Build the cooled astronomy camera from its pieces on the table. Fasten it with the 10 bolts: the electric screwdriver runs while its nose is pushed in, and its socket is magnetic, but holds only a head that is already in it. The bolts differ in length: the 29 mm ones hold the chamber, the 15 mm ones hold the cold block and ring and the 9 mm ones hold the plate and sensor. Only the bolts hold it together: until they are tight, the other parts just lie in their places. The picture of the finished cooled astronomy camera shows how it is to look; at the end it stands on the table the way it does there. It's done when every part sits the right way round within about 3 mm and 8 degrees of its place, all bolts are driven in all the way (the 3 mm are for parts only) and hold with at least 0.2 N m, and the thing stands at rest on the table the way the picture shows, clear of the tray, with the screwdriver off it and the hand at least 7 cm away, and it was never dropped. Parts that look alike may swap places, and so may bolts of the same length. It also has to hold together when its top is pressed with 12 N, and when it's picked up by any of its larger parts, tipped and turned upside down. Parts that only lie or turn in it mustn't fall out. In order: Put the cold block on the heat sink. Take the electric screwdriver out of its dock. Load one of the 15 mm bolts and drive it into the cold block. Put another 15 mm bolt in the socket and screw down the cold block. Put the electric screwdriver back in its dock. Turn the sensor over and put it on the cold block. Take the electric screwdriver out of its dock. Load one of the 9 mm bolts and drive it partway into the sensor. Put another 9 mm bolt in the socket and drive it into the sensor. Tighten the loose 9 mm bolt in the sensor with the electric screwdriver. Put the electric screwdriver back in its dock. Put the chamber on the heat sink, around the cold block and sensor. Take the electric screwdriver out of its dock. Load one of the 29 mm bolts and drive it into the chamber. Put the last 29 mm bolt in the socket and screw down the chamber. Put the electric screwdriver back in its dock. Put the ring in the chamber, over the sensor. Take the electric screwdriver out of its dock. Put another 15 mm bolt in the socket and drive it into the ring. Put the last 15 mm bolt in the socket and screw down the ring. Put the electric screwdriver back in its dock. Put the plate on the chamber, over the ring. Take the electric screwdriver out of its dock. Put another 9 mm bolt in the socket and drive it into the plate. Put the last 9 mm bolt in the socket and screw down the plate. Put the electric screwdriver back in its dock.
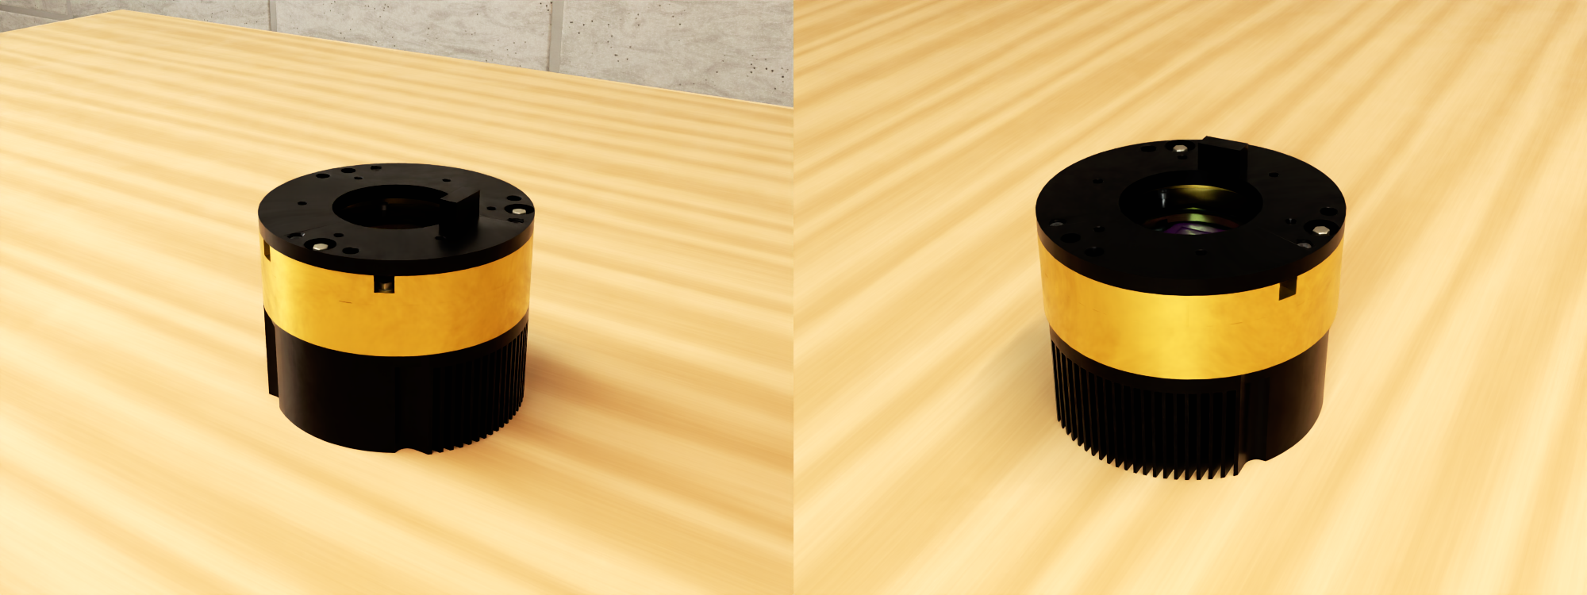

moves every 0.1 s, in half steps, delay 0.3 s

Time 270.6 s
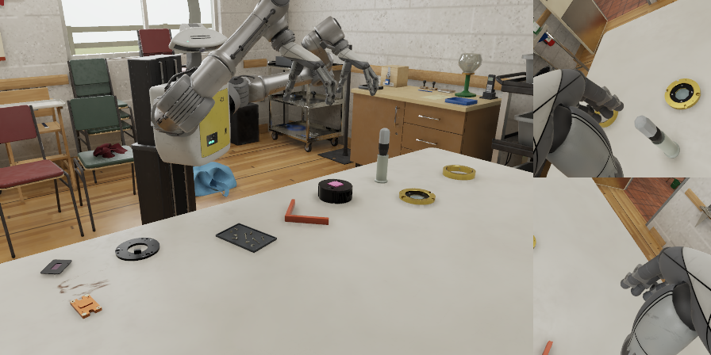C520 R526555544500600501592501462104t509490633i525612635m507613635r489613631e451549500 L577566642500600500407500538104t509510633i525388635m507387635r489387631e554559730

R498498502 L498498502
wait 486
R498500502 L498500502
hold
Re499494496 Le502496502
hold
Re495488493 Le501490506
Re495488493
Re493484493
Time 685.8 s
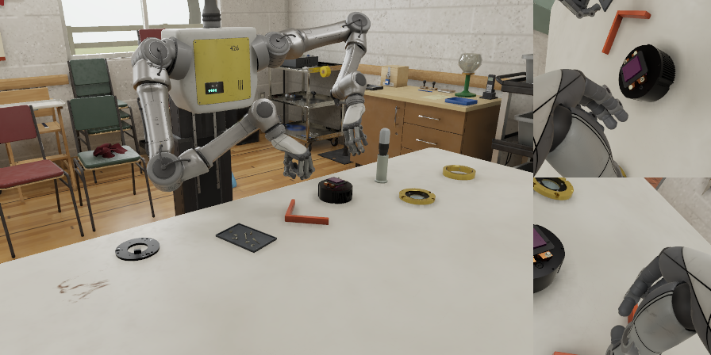C520 R520622568502600505585501447001t518538621i519563621m507547577r489544569e421611558 L580613626542590489550487586069t512492634i525407636m507407635r489406631e587516723

R445514461497550493500 L508510542466506458500t500494500i500504500m500502500e486520528
R438516458498556490500t500499501i500500501e457522540 L514508541463508454500t501489500i500506500m500503500
R434522455500562486500i500499500 L518512539459510451500t500501500i500501500m500501500
R433522451499564482500t500501500 L525510532459510451500t499504500i500498500
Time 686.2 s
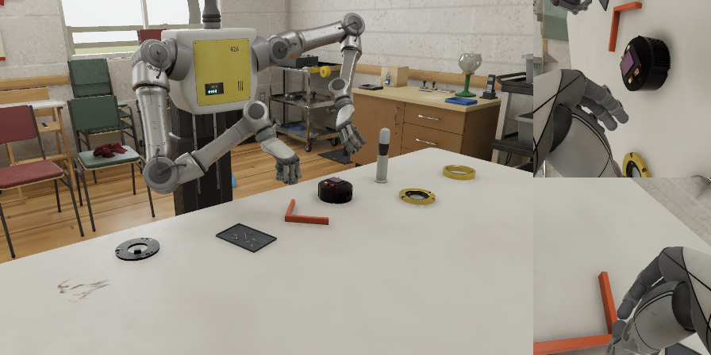C520 R510624560506600501562498422001t518538622i519564623m507546579r489543571e414617564 L580614634563571468552492585063t512489634i525409635m507409635r489409631e582517731

R431528449499564482500t500504499i500496499e456524550 L528514527463508454500t499506500
R431528449499564482500t501506498i501493497m500500497r500500497 L528508518470504461500
R431532451501566482500t501508497i502492496m500500496 L521506511478502472500
R432534453501566482500t500499501i500501501m500501501r500500501e479516555 L513504506488500484500
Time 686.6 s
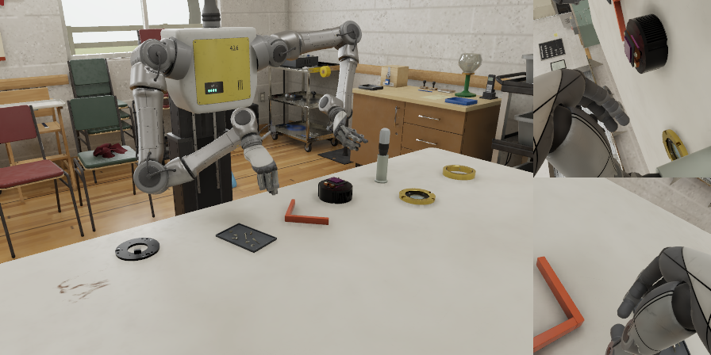C520 R499628552516599498527493404001t518538623i519564624m507546580r489544571e406621573 L584614640576539449556498583058t513486634i525412635m507410635r489410631e581525735

R432536455501566482500m500500502 L506502503495500493500
R436536458498562484500
R443534461500556486500m500500501e500512540
R455528467500546488500t500499500
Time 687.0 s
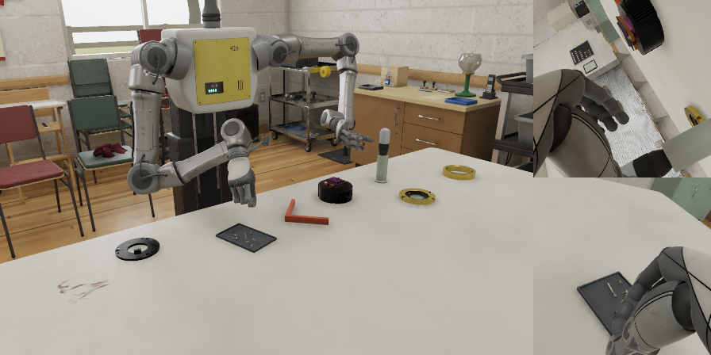C520 R484634539528595486473494404000t518543621i520559622m507547578r489543570e397626587 L589615642580513442559500581061t512488634i525411635m507410635r489410631e580536738

R467522475499532492500
R480514485501520496500
R489506494500510498500
hold
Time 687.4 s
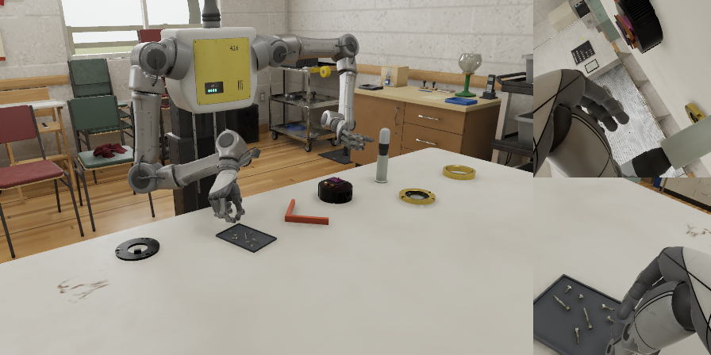C520 R473640531532592475440499420000t518540623i519562624m507547580r489544571e397627594 L589615642580512442559500581061t512488634i525411635m507410635r489410631e580536738

R498500502
hold
hold
hold
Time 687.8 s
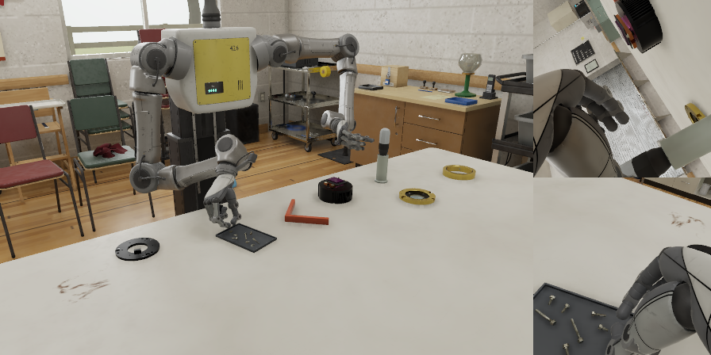C520 R471642530531591473434500424000t518540623i519562624m507547580r489544571e398628595 L589615642580513442559500581061t512488634i525411635m507410635r489410631e580536738

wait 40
L500496498
L505496495500498500500
L512496490500496500500
L521496485498496498500
L527498480498496498500
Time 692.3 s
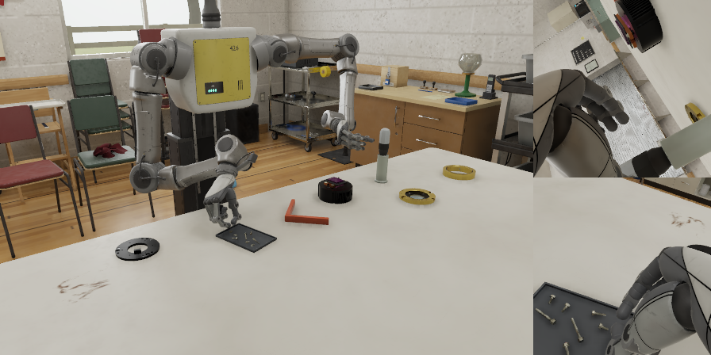C520 R471642530531591473435500424000t518540623i519562624m507547580r489544571e398628595 L590615642581513442558500581061t512488634i525411635m507410635r489410631e580536738

L532500477500496500500
L532500477
L530498478
L525496480t500497500i500502500m500502500r500502500
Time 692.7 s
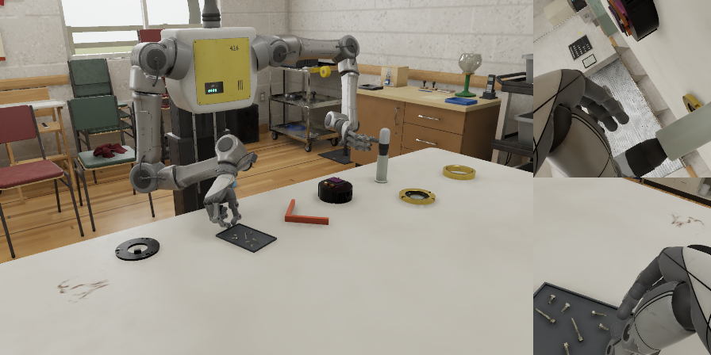C520 R471642530531591473435500424000t518540623i519562624m507547580r489544571e398628595 L595615638582512444556501583061t512488634i525411635m507410635r489410631e580538737

L519496485t501495500i500505500m500505500r500505500
L511496492t501495500
L505496497t501496500i500505500m500505500r500505500
Lt501496500i500505500m500505500r500505500
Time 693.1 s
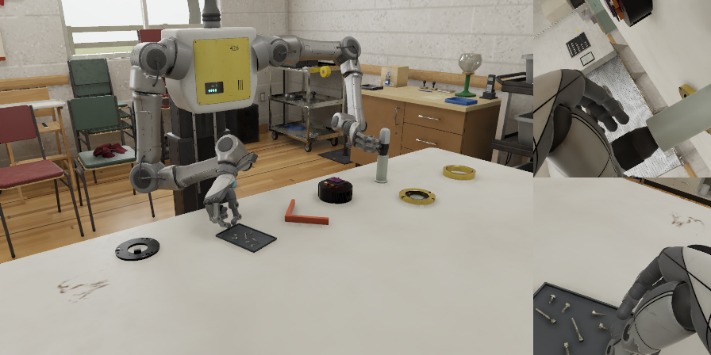C520 R471642530531591473435500424000t518540623i519562624m507547580r489544571e398628595 L601615634583512445556500583059t512487634i525411635m507411635r489411631e582539735

Lt501496500i500505500m500505500r500505500
Lt501496500i500505500m500505500r500505500
Lt501496500i500505500m500505500r500505500
Lt501496500i500505500m500505500r500505500
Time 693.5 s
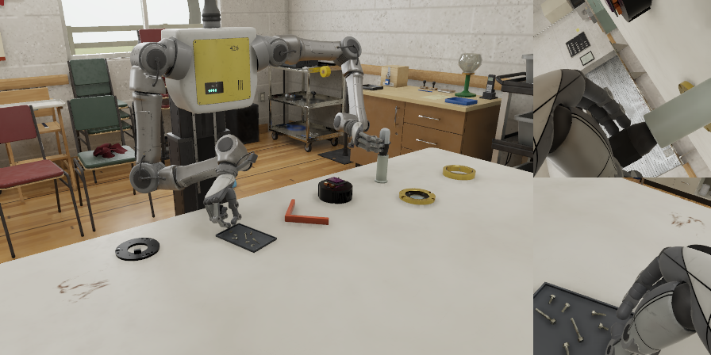C520 R471642530531591473435500424000t518540623i519562624m507547580r489544571e398628595 L603615633583512445556501583047t513481634i525418635m507418635r489417631e582539735

Lt501496500i500505500m500505500r500505500
Lt501496500i500505500m500505500r500505500
Lt501496500i500505500m500505500r500505500
Lt501496500i500500499m500502500r500505500
